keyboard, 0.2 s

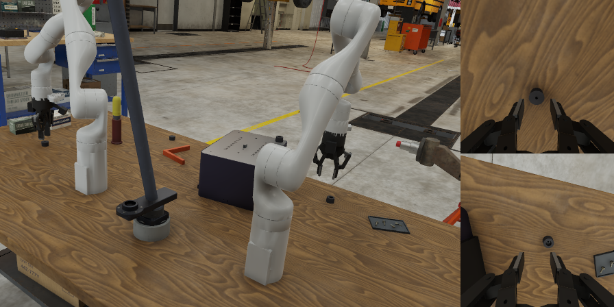R 386 520 1310, 0 100 0, 92 0 -38, 42. L -694 569 1582, 0 100 0, -7 0 -100, 42. Camera 627, 3 35 94, 100 -10 0

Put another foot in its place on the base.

R> d15 f25 s11
